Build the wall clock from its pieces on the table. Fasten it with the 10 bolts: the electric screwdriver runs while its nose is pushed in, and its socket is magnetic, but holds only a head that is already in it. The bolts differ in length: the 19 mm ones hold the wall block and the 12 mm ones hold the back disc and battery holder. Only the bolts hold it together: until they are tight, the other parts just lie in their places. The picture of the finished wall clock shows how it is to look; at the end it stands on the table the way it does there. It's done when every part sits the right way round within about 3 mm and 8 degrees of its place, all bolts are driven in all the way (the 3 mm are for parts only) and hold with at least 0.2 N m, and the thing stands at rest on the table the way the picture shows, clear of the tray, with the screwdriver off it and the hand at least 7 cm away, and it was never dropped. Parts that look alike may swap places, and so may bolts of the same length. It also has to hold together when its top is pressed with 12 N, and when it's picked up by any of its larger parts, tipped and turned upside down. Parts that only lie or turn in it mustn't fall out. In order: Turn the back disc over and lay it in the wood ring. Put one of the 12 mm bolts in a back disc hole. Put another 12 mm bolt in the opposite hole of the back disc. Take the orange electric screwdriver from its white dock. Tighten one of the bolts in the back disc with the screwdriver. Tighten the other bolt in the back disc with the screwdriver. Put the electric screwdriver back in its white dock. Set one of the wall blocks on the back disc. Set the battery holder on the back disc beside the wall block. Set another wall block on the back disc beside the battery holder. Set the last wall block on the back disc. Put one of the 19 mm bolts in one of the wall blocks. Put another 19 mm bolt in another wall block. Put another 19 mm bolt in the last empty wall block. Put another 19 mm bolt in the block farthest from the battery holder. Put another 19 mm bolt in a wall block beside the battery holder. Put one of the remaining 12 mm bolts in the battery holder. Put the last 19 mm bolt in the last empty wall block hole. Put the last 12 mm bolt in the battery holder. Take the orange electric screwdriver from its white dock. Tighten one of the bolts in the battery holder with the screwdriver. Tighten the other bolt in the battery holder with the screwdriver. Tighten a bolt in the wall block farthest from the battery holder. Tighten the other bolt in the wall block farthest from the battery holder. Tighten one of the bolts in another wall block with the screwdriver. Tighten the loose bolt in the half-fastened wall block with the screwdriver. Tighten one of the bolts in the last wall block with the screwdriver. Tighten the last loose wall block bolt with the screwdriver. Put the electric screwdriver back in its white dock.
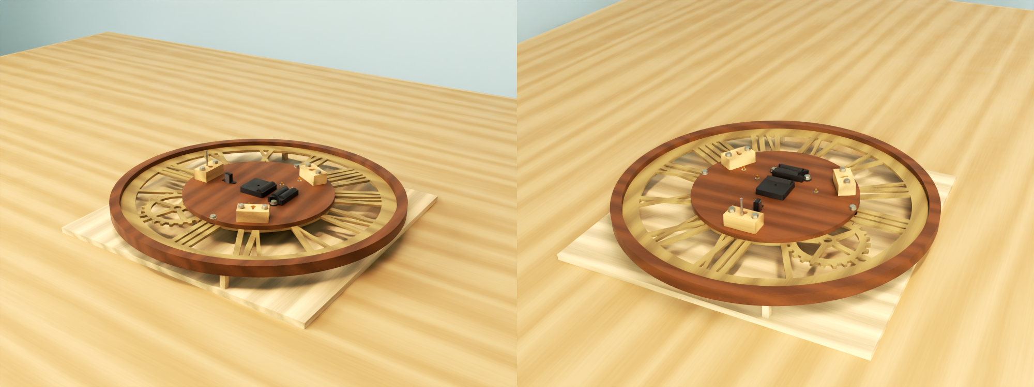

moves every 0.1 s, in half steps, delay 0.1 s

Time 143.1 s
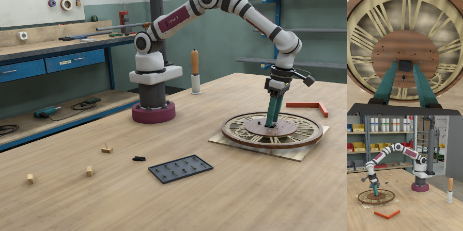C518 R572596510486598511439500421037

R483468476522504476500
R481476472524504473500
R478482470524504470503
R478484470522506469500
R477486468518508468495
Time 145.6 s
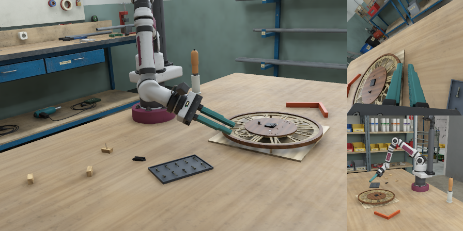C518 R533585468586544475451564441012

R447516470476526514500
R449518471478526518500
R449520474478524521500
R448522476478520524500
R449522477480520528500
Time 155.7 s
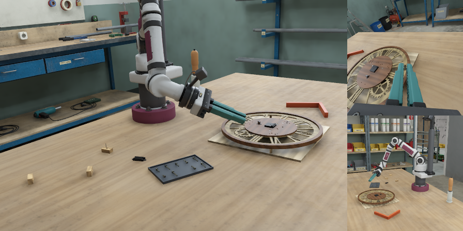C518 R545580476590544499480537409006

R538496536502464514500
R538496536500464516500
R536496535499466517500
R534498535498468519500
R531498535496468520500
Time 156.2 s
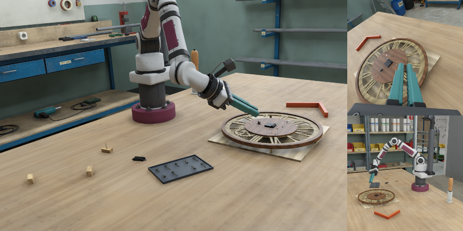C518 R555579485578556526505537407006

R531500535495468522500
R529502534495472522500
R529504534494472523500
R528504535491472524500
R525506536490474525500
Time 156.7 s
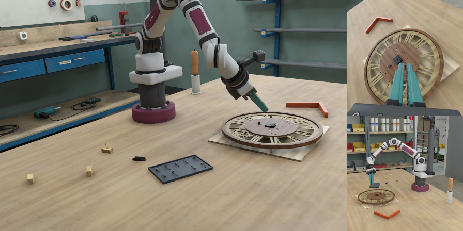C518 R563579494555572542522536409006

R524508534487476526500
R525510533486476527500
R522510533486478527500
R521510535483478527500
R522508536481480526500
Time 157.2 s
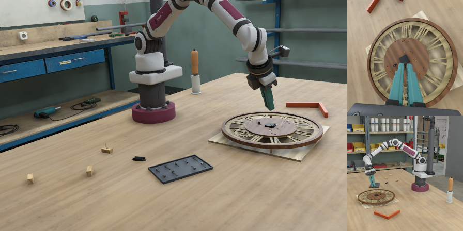C518 R569581503526587541534532411006

R524510534480480525500
R524512534478480524500
R522512533477482525500
R522514533476482524500
R522516530474484523500
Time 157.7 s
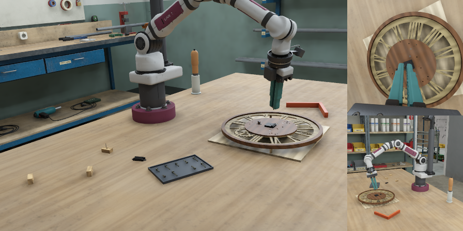C518 R575584512498597525543524413006

R522516530474484520500
R520516532472484519500
R519518533471484517500
R520518532469484516500
R519520531470484515500
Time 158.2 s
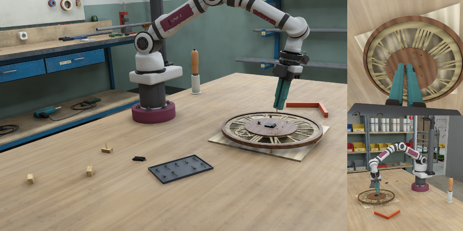C518 R580589520479598499553510416006

R517524529473484514500
R515526523478488511500
R510526513487494507500
R503518505
hold
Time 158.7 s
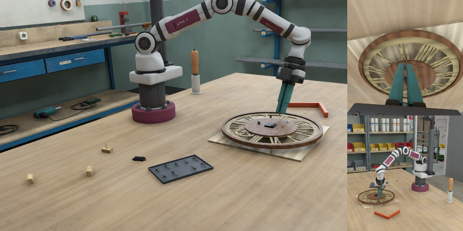C518 R584595526470593478561501420006

R500502500
hold
R500500500
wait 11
R500502500
R501506498
R501506498
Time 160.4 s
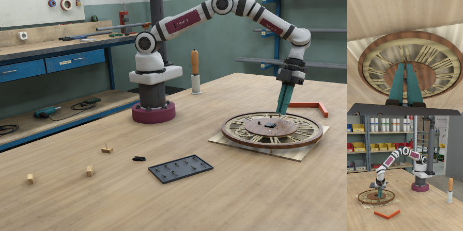C518 R584596526470593478561501420006

hold
hold
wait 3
R500504500
R500508500
R500508500
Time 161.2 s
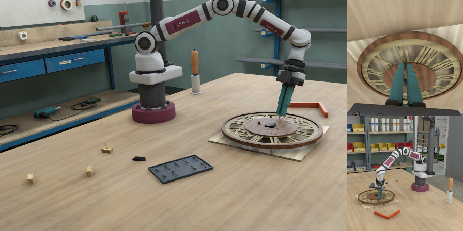C518 R584597526470593478561501420006

R500508500
R500508500
R500506500
hold
R500502500
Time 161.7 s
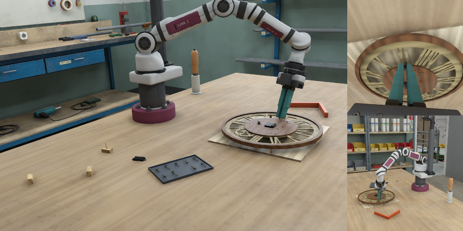C518 R584599526470593478560501420006

hold
hold
R500500500500500500515
R500500500500500500504
hold
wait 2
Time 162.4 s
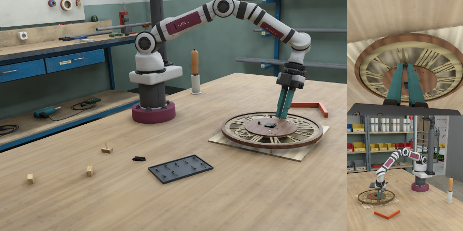C518 R584599526470593478561501420010

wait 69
R500492500
R500474500500498500500
R493462487503492500500
R479458462510484500500
R467462442516478500500
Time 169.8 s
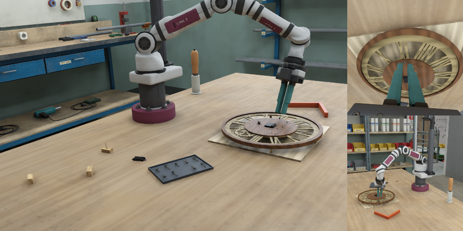C518 R583593524471593478564501423010

R456470434518472499500
R451480430517468498500
R450484431517468498500
R446488433515468497500
R440490434515468497500
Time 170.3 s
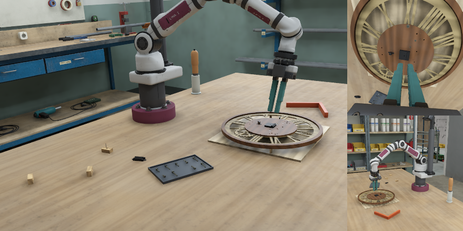C518 R571587507478597487582511443010

R436494436514468496500
R435496437511466493500
R432500438509466492500
R428500439508466493500
R424502441507466495500
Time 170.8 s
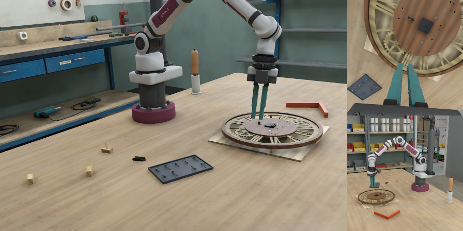C518 R554586490488599492596509472010

R421504442505466494500
R420508446503466493500
R421512454502466494500
R420514459499466494500
R418514462498466496500
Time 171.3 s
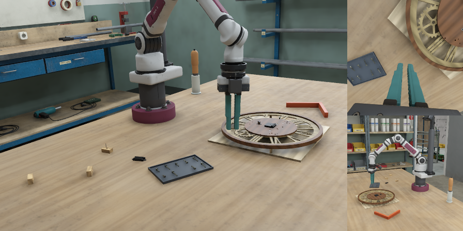C518 R533588476497600494600503503010

R414518464498468496500
R411524467497468497500
R409530470496468499500
R409530476496468499500
R414532482496470499500
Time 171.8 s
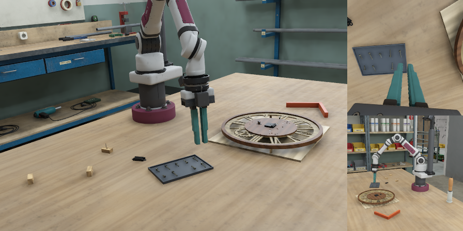C518 R510594467504600492595499532010

R422536488494474501500
R441536491496480502500
R464532497499488502500
R483520499499494502500
R494510501
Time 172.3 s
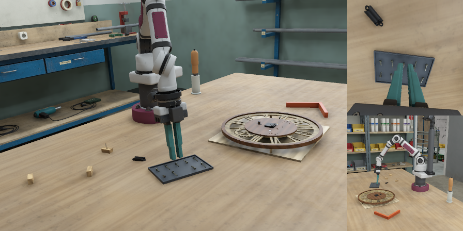C518 R495602465506599491587499549010

hold
hold
hold
hold
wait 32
R500504500
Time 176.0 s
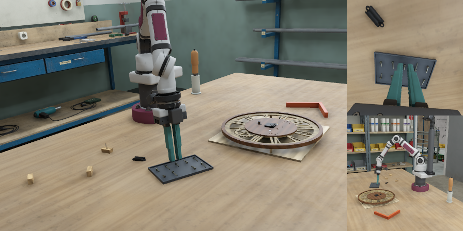C518 R495603465506599490587500549010

R500506500
R500506500
R500506500
R500508500
R500508500
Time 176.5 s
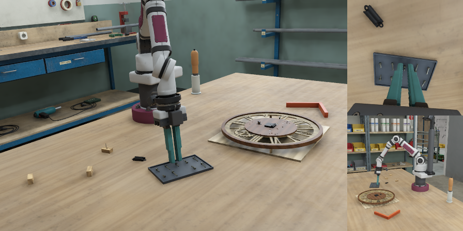C518 R495604465506599490587500549010

R500508500
R500508500
R500508500
hold
hold
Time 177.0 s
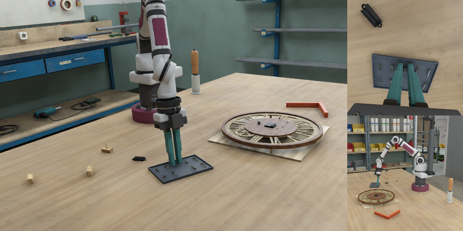C518 R495606465506599490587500549010

hold
hold
hold
R500502500500500500490
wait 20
R503490503503502500500
R506476505504504498500
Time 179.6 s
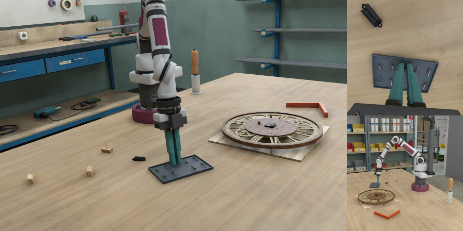C518 R495606465506599490587500549006

R515466510511510496500
R527466517518516494500
R535468520525522492500
R538470523528524491500
R538474523529524490500
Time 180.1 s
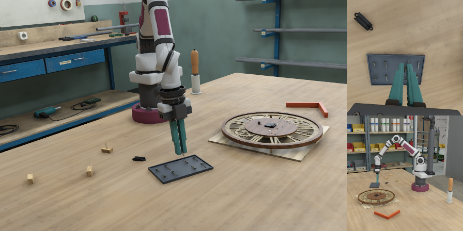C518 R500598468509600501592492539006

R539476521527524489500
R539480521527526489500
R541482523528526491500
R542484524528524491500
R544484522526524490500
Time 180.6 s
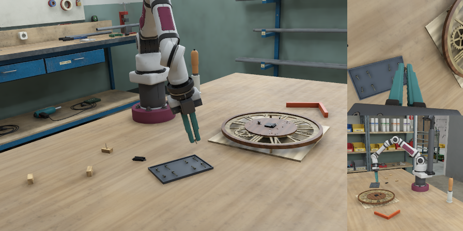C518 R510592474519596522597477513006

R542486521527526489500
R539486521527526489500
R539488521527524489500
R542488518526524490500
R542492518528524491500
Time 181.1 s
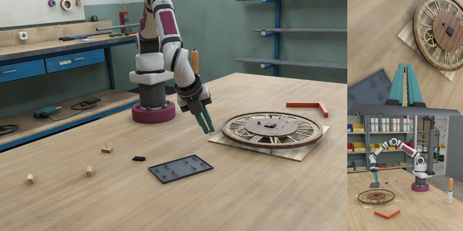C518 R521589479534586538594470485006

R542492518528526491500
R542494518527526489500
R543494517526526490500
R543494517526526490500
R543496520526526490500
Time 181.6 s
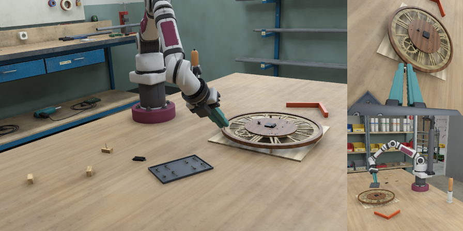C518 R532587484550572548585470457006

R542498518526526490500
R542502518526526490500
R540502517526524490500
R540504517526524490500
R541506515526526490500
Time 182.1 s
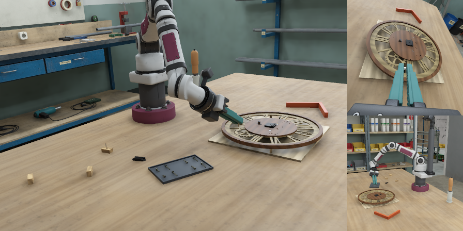C518 R543586489567556550570477432006

R543508514528526491500
R540510514528526491500
R540512514526526490500
R536516513525524492500
R532520511522522492500
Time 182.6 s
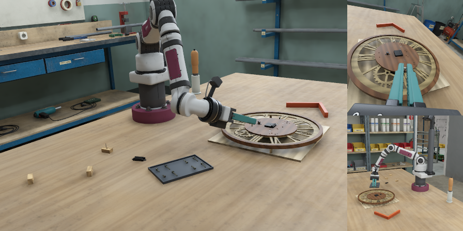C518 R554589493581538544551491414006

R527522509518518494500
R518526507511512496500
R507520503
hold
R500502500500500500500
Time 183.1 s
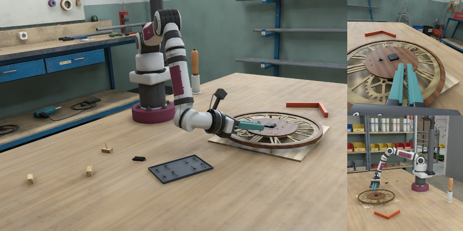C518 R560594495588528537539501408006

hold
hold
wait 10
R498502499
R497504497
hold
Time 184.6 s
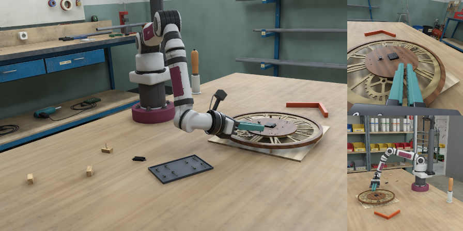C518 R560595495588528537539501408006

hold
R501500498
hold
hold
R500502500
R500504500
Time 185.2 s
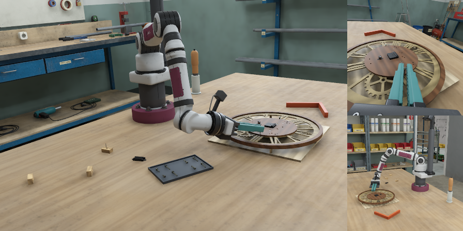C518 R560595495588528537539501408006

R500506500
R500508500
R500508500
R500508500
hold
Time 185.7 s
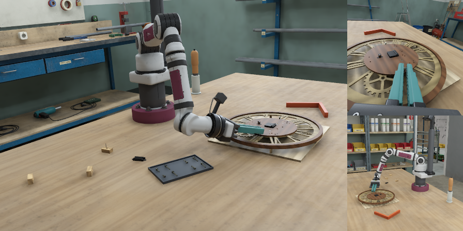C518 R560597495588528537539501408006

hold
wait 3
R500500500500500500515
R500500500500500500504
hold
hold
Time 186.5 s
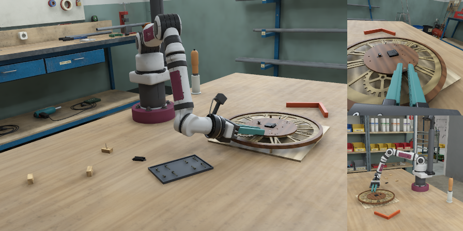C518 R560597495588528537539501408019

hold
hold
hold
hold
hold
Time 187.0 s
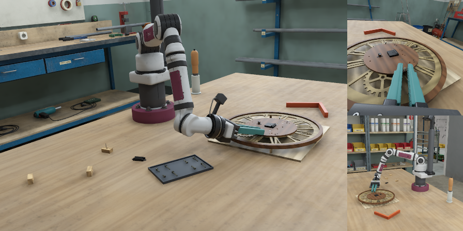C518 R560597495588528537539501408010

hold
hold
hold
hold
hold
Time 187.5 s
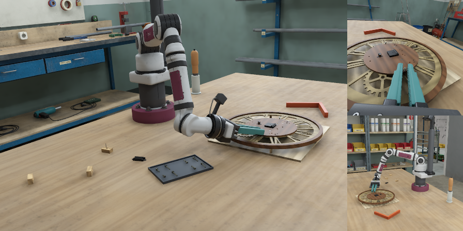C518 R560597495588528537539501408010

hold
hold
hold
hold
hold
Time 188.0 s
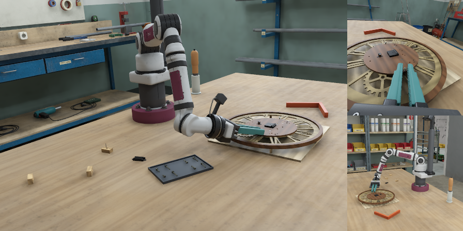C518 R560597495588528537539501408010

hold
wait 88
R499490502
R497472503
R496452515500494500500
R491436537498486499500
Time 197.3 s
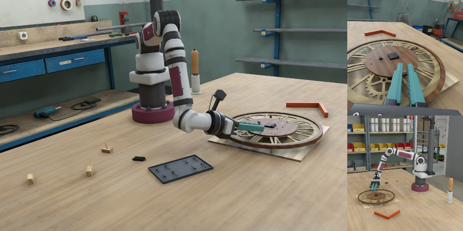C518 R559594495588529537539501408010

R488426557497478500500
R485426573497472500500
R483430581497468500503
R479434586498466499500
R477438589497464497507
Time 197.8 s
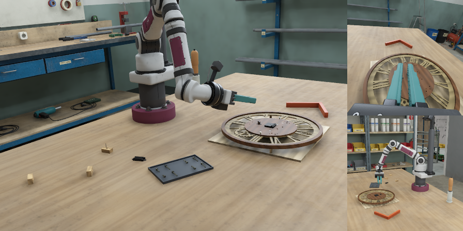C518 R556575512579531554557498418010

R478442590497464497500
R479444593497462500511
R477444595497460500500
R476446596498460499504
R475450598498460499500
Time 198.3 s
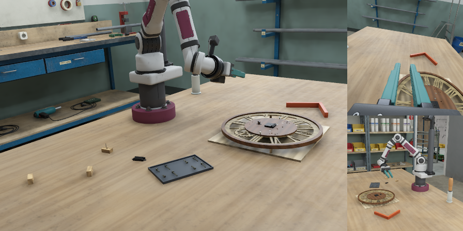C518 R550561536559534574579495439025

R473454597497460500504
R472456595497460500500
R472458595497460500504
R471460597498460499500
R472464598498458499505
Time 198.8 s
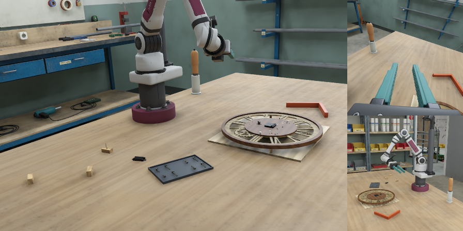C518 R543549561531537587595494469033

R472470598497458500500
R471474597497460500504
R470474594497460500500
R472476593497460500504
R472480593497460500500
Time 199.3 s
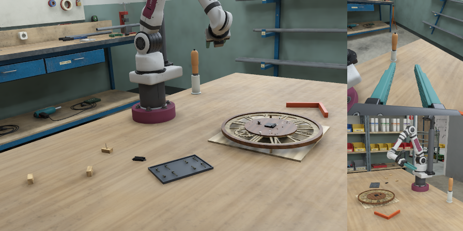C518 R536542586498541591600493505046

R473484594497460500504
R474488592497460500500
R474492592497462500500
R473494591497462500500
R471498590497462500500
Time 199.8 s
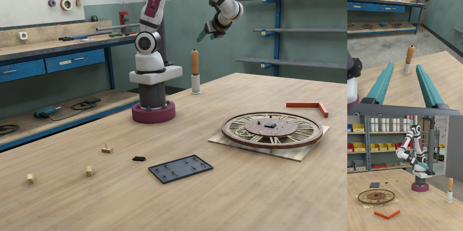C518 R529539610466545583592495540050

R473502591497462500500
R474508592497462500505
R474512592496462499500
R474516590496464499500
R474520590497464500497
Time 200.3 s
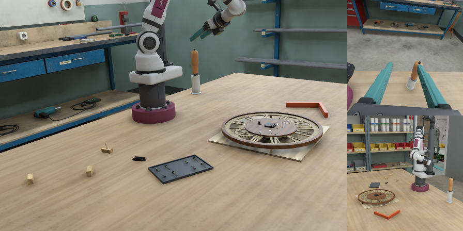C518 R522541633440549563572498570055

R477526586497466500500
R480532582498468499500
R483532569500474500500
R488528550500482500500
R493518531500490500500
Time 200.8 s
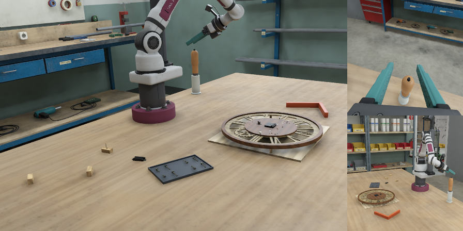C518 R516548653424550541548501588052

hold
R499502504
hold
hold
hold
